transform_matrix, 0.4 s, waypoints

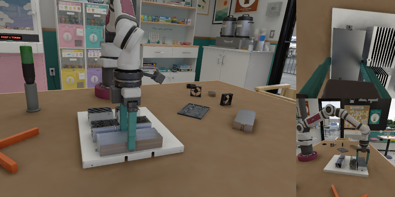R 512 -111 45, 0 1 -100, -100 9 0, 64. Camera 949 -277 298, -85 43 -30, 43 90 5
matrix: -0.093 -0.996 0.004 0.512 -0.996 0.093 0.007 -0.111 -0.007 -0.003 -1.000 0.045; gripper: 0.064

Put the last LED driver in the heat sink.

matrix: -0.093 -0.996 0.004 0.511 -0.996 0.093 0.008 -0.110 -0.008 -0.003 -1.000 0.076
